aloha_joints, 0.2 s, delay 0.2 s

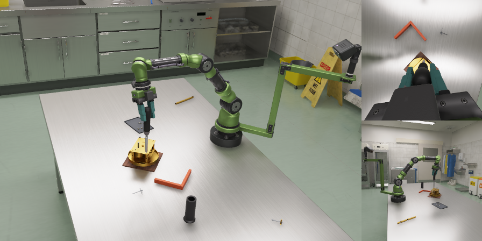R joints 38 34 -2 56 -20 115 -140, 420 -265 276, 13 26 -96, 89 -46 0, 36. Camera 1715 333 1079, -82 -28 -50, -36 93 7
[0.671, 0.592, -0.031, 0.982, -0.355, 2.002, -2.442, 0.39]

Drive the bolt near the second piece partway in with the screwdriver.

[0.647, 0.544, -0.075, 1.061, -0.265, 1.881, -2.203, 0.00]
